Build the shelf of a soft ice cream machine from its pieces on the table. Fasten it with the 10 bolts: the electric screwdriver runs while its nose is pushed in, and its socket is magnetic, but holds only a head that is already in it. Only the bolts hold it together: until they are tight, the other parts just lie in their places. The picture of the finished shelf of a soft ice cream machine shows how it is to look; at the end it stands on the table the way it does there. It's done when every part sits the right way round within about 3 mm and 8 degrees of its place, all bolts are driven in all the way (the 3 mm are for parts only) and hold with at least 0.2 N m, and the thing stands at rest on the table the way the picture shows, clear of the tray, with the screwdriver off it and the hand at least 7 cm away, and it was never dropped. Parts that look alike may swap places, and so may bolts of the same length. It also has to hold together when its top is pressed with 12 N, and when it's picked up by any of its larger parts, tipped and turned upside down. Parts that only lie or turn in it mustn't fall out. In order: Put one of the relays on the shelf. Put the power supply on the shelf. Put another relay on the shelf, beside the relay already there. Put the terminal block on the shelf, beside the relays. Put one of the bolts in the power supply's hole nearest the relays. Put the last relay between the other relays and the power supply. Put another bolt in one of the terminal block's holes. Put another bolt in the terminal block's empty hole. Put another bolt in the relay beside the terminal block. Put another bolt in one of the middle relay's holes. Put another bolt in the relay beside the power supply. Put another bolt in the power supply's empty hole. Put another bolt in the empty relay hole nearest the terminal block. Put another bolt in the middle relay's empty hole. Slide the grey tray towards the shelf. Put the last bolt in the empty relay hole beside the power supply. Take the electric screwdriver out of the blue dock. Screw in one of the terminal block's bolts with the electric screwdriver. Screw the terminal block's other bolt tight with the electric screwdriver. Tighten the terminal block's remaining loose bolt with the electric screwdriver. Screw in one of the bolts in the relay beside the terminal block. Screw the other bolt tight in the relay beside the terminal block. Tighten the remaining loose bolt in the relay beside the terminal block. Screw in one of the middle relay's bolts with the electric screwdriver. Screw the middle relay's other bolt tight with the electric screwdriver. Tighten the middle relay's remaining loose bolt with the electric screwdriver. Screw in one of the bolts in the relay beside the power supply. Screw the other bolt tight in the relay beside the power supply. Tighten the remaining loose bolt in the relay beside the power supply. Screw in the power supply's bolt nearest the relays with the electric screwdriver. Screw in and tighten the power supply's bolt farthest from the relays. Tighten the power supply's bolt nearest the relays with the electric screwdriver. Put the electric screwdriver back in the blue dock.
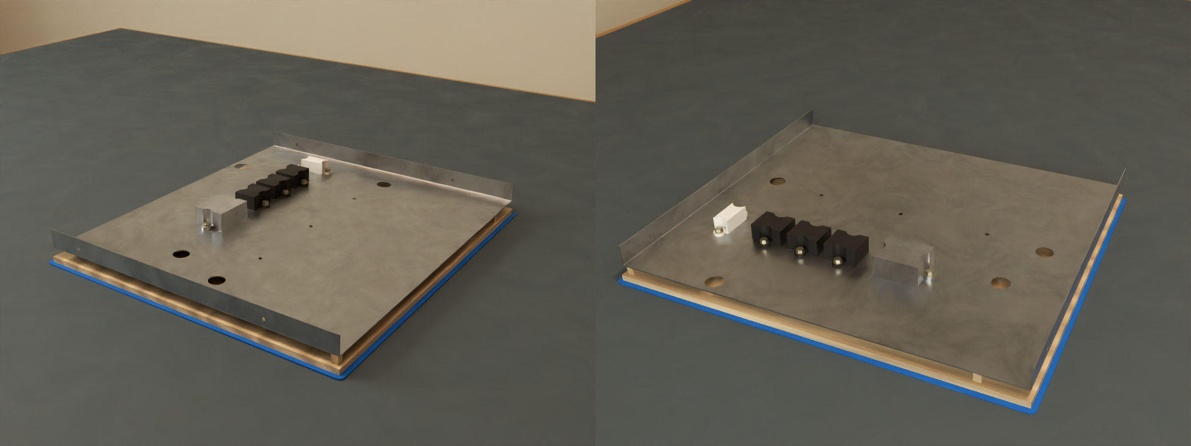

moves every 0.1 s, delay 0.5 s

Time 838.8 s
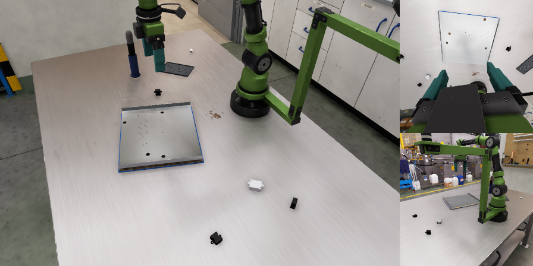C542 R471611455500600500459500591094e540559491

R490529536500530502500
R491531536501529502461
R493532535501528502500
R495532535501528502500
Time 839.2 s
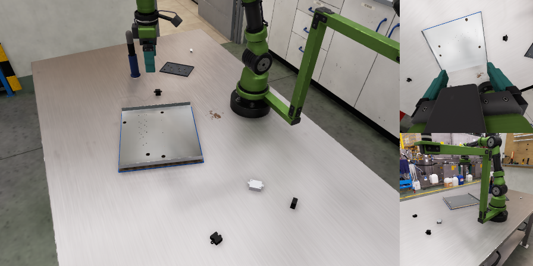C542 R466619468497600501498499600094e541559494

R496532534501528502500
R497533533502527502500
R498535532502526501500
R499537531502525501500
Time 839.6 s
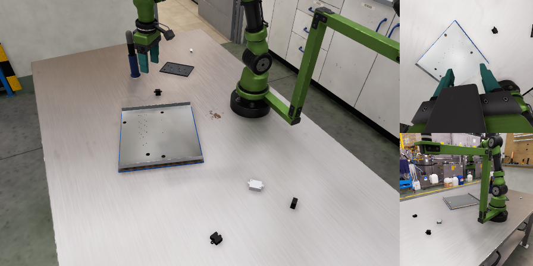C542 R462632483495600503541500591055e540559496

R500538530502525501500
R501538529502524501500
R501536527501522501500
R501531525501520501500
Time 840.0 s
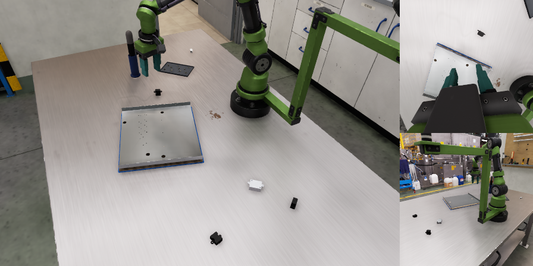C542 R461644496494600506572500570045e536560496

R501523518501515501500
R501514511501509501500
R500506505
R500502501500501500500
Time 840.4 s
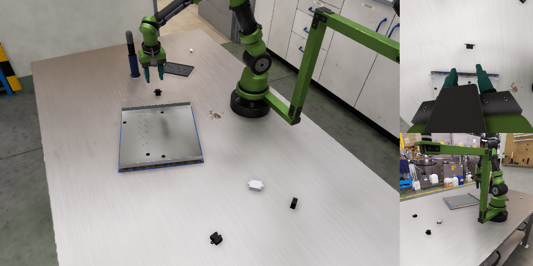C542 R461663511497599512594499534045e527563495

hold
hold
hold
hold
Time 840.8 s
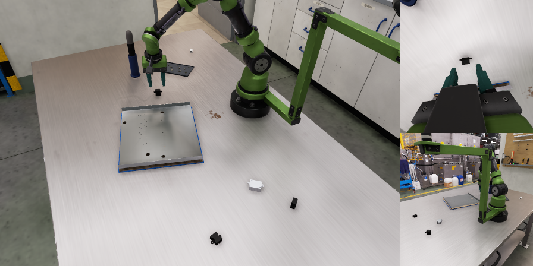C542 R461673519499599513599500512045e520567495

hold
hold
hold
hold
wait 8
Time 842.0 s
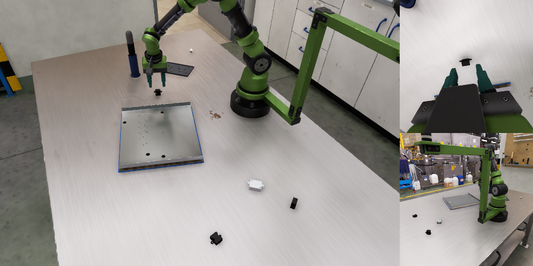C542 R461674520499599513599500511045e520567495

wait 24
R500500500502500500500
R499501500506500501500
R499503500512500501500
R500505500520500502500
R500507500527500503500
R500507499530500504500
R499505499529500504500
R499503499522501503500
R499501499515501502500
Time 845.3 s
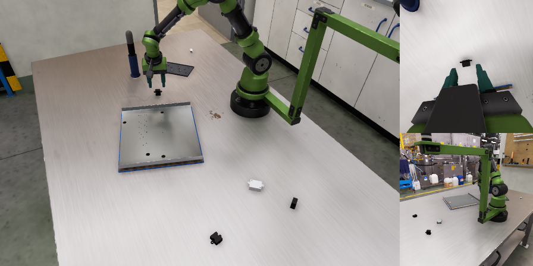C542 R461674520498597523599500510045e519568491

R499501499507500501500
hold
hold
hold
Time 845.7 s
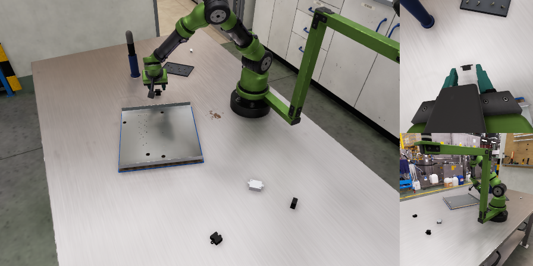C542 R461677520494580560599500510045e518577468

hold
hold
hold
hold
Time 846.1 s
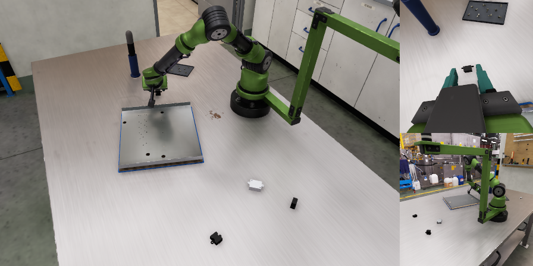C542 R461678519493571570600500510045e518583460

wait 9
R501504500
R501508500500501500500
R500512500500502500500
R500514500500502500500
R500512500
R500509500
R500505500
hold
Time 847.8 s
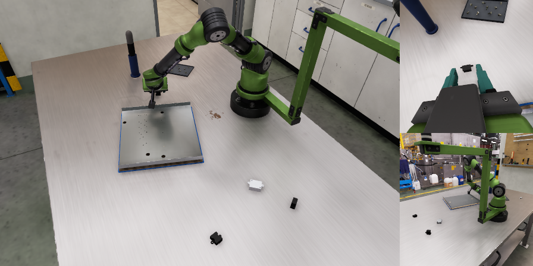C542 R461680519494571570600500509045e517584460

hold
R500500500500501500493
hold
hold
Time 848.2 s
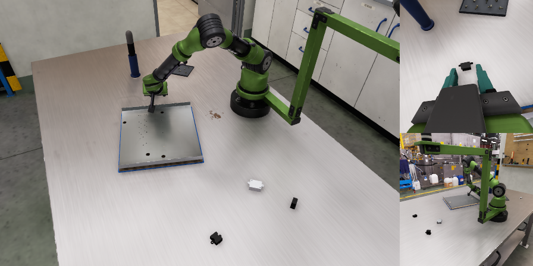C542 R461685519495571570600500508045e514588459

hold
R500500500500499500493
hold
R500500500500500500493
hold
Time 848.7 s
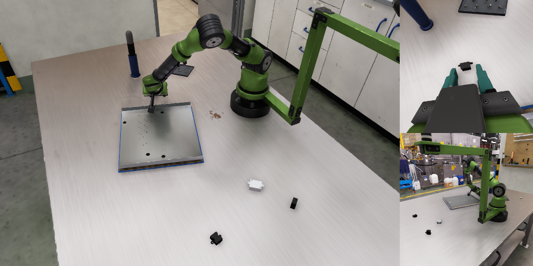C542 R461685519495571570600500507045e514588458

R500500500500500500493
hold
R500500500500500500493
hold
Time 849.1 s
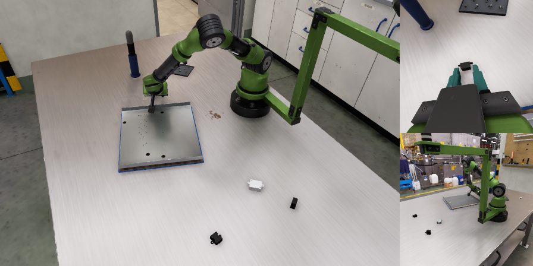C542 R461685519495571570600500508031e514588458

R500500500500500500493
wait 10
R500497499
R500491499499500500500
R499486494494500499500
R497483484485499498500
R495482475477499498500
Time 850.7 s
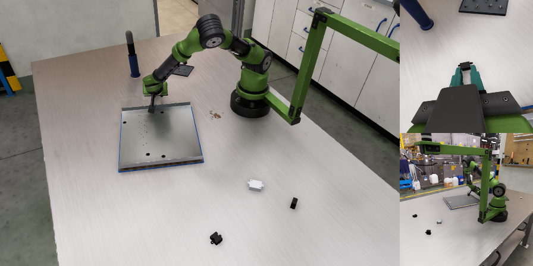C542 R461685519495571570600500507022e514588458

R494481471472499497500
R494483469470499496500
R494486468470498497500
R494489468470498497500
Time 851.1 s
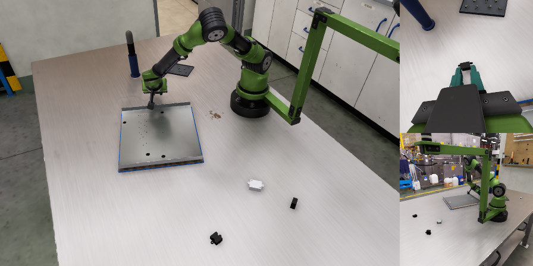C542 R461681517495576565600500508022e516584461

R493492468470498496500
R493495467470498496500
R494499466470499496500
R494503467470499496500
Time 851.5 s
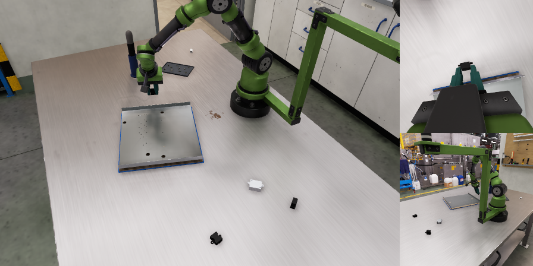C542 R458673504498596529600499510022e520571479

R494506467470498495500
R495509468470498495500
R494511469471499495500
R495512475476499496500
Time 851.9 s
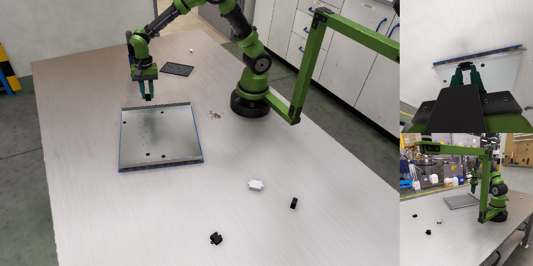C542 R455670492501600491599500513022e518569492

R497511485485499498500
R499509493493500499500
hold
hold
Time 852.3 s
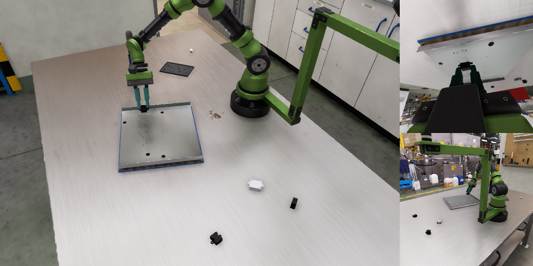C542 R452672476509583445599500516022e509575501

hold
hold
hold
hold
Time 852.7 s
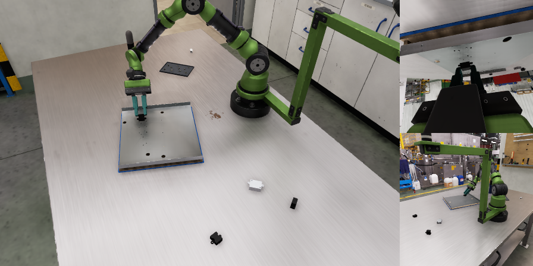C542 R451676470512570430599500516022e501583507

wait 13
R500501500
R500504500
R501507500500501500500
R501507500
R500506500
R500505500
R500505500
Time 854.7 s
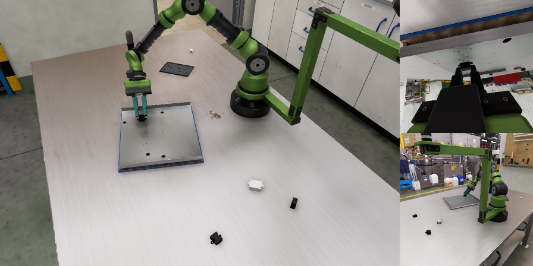C542 R451677471512570430599500516022e501583507

hold
hold
hold
hold
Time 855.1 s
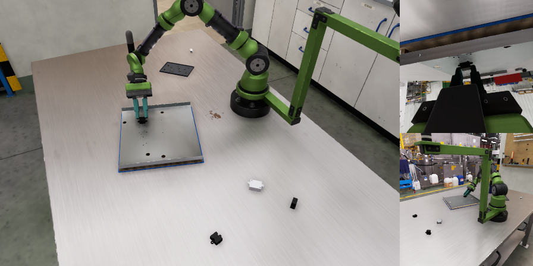C542 R451679470511570430599500515022e500584507

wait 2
R500504500
R499504500
R500504499
hold
R501504500
R502504500
hold
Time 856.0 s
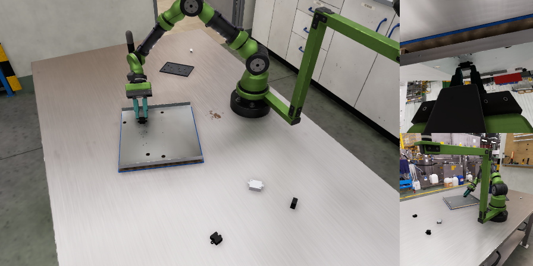C542 R451679470511570429599500515022e500584508

R502504501
R501504501
hold
R500504501
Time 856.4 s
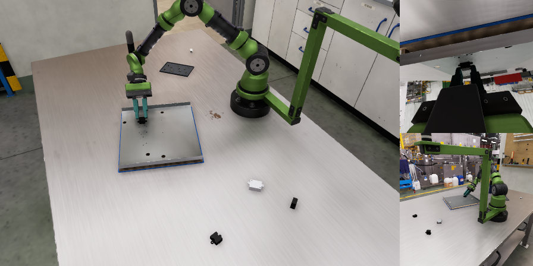C542 R451679470511570429599500515022e500584507

hold
hold
R500505500
hold
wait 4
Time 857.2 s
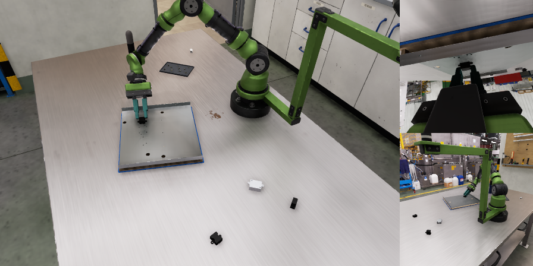C542 R451679470511570429599500515022e500585508

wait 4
R500504500
R499504499
R500504499
R501504499
R503504499
R504504500
R504504501
R502504502
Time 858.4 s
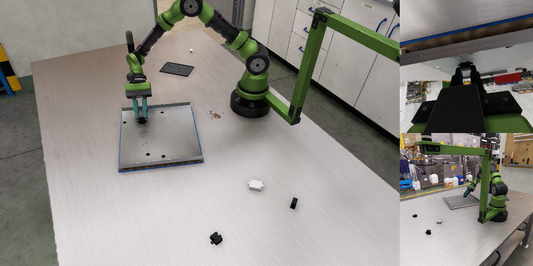C542 R451679470511570430599500515022e500585507

R501504503
R500504503
R499504503
R498504502
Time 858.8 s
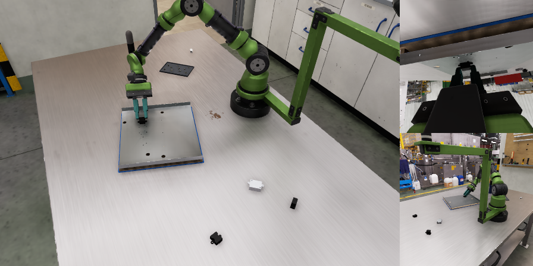C542 R451679470510570429599501515022e500584507

R499504501
R501504500
hold
hold
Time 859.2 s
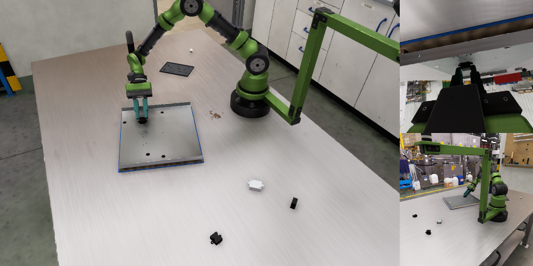C542 R451679470511570429599500515022e500584508

hold
hold
hold
hold
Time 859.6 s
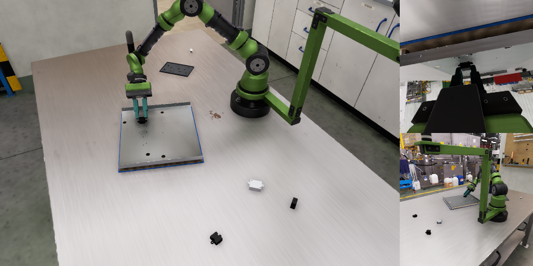C542 R451679470511570429599500515022e500585508

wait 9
R501501500
R501496501
R503489509
R505483523
R507483535
R509486541
R510494544
R510505544
R510515541
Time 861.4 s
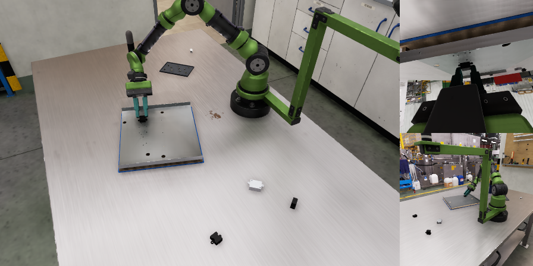C542 R452677472511571430599500516022e501583508

R509520537
R507519530
R505514522
R503507513
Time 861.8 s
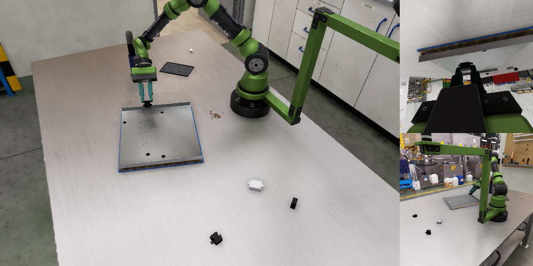C542 R456672489511571430599500515022e506579515

R501503505
hold
hold
hold
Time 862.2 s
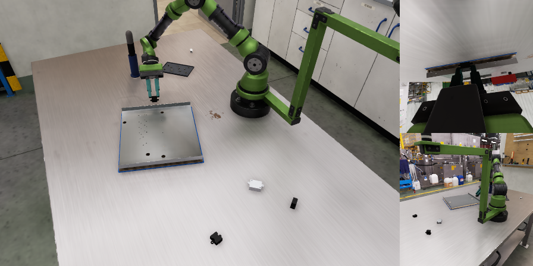C542 R459678504511570430599500515022e504584523

hold
R500501500
R500502500
R500503500
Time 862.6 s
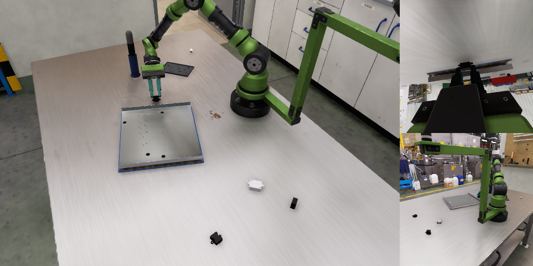C542 R460681508511570430599500516022e503585525

R499504500
R499504500
R500504500
R501504501
R501504501
R500503500
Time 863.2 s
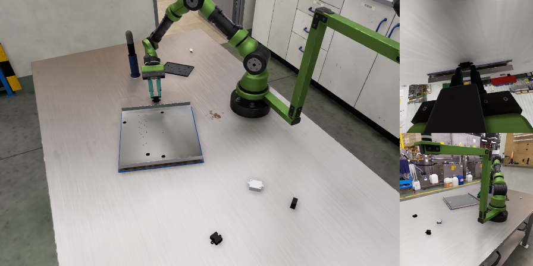C542 R460682508511570430599500515022e503586525

hold
hold
hold
hold
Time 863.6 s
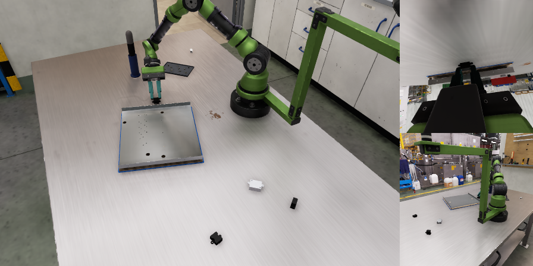C542 R460684508511570430599500515022e502587525

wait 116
R500500500
R500493499
R499485493
R496479480
R493476468
R491475462
R490481457
R490491453
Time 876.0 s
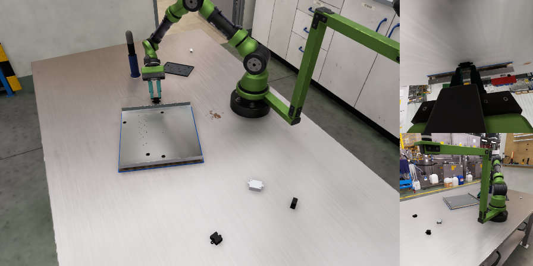C542 R460682508511570430599500515022e503586525

R490500453
R490507457
R492512466
R495512479
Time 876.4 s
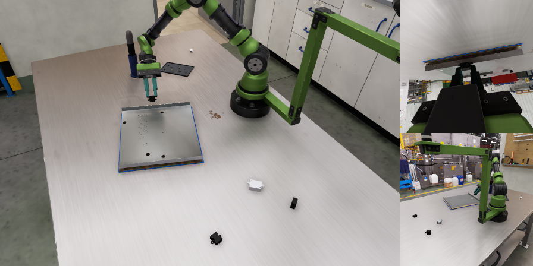C542 R457673496511571430599500515022e506580518

R497509491
R499505498
hold
R500500500
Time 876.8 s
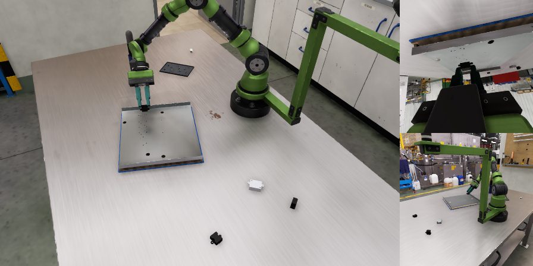C542 R453672477512571430599500516022e504580509

hold
hold
hold
hold
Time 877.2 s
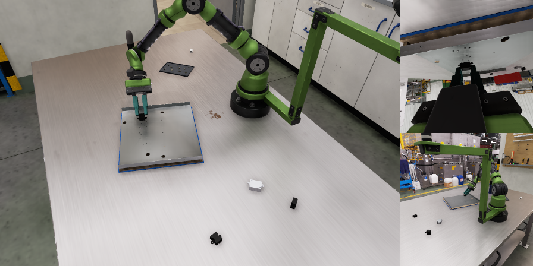C542 R451676471511570430599500516022e502582507

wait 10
R500504500
R500507499
R500508499
R500507500
R500506500e498503504
R500504500
hold
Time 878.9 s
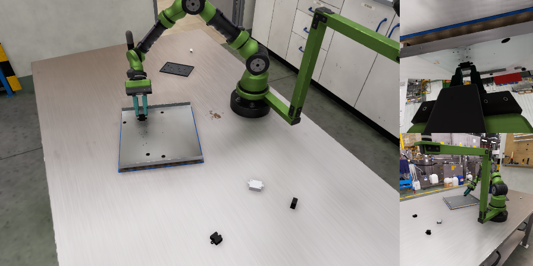C542 R451677471511570430599500515022e501583507

hold
hold
hold
hold
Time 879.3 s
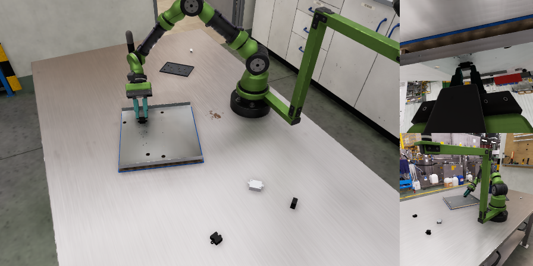C542 R451679471511570430599500516022e500584508

hold
R499502500
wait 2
R501502500
hold
R502502500
R502502501
hold
R501502502
R500502502
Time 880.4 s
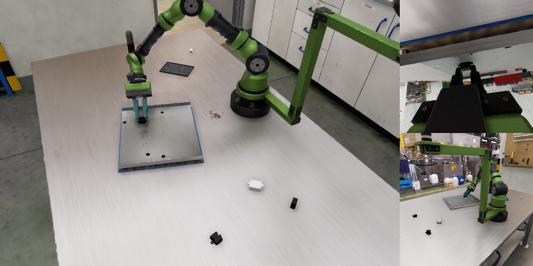C542 R451679470511570430599500516022e500584508

R499502501
hold
R500502500
R501503500
hold
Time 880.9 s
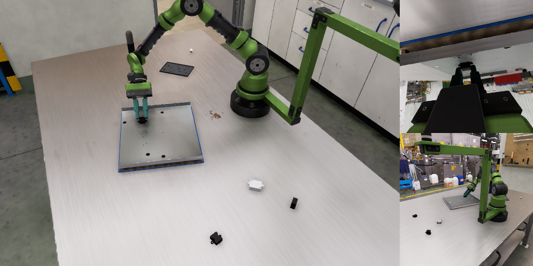C542 R451679471511570430599500515022e500584508

hold
hold
hold
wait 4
R499502499
